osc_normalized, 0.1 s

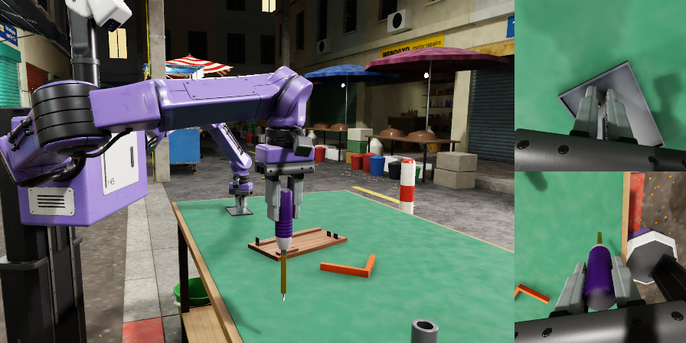R 563 -259 1023, -2 4 -100, -85 -53 -1, 31. L 326 691 777, 0 0 -100, -97 26 0, 12. Base. Camera 603 -950 1203, -12 98 -15, 99 12 0

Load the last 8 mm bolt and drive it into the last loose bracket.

[0.000, 0.000, 0.000, 0.000, 0.000, 0.000, 0.54, -0.001, 0.006, 0.033, 0.000, 0.000, 0.000, 0.73, 0.000, 0.000, 0.000]
